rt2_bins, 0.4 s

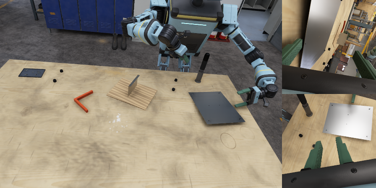R 533 -122 319, -24 63 -74, 86 49 13, 30. L 562 286 76, 13 -94 -31, 4 -31 95, 110. Base. Camera 1443 -430 837, -75 8 -65, 2 100 10

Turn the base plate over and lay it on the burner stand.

0 145 109 113 148 156 86 186 128 128 128 128 128 128 0 128 128 128
